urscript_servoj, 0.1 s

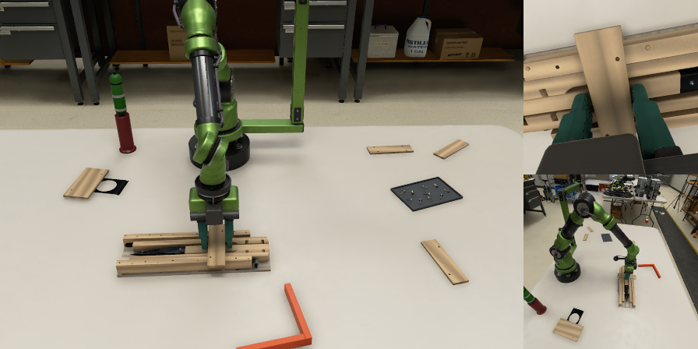R joints 7 30 10 107 -21 50 -7, 409 14 45, 0 0 -100, 4 -100 0, 41. Camera 1177 86 723, -83 2 -56, 3 100 0
servoj([0.1144, 0.5253, 0.1823, 1.8754, -0.3616, 0.8747, -0.1281])
rq_move(144)

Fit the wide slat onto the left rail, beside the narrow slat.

servoj([0.1178, 0.4960, 0.1864, 1.8626, -0.3665, 0.9240, -0.1502])
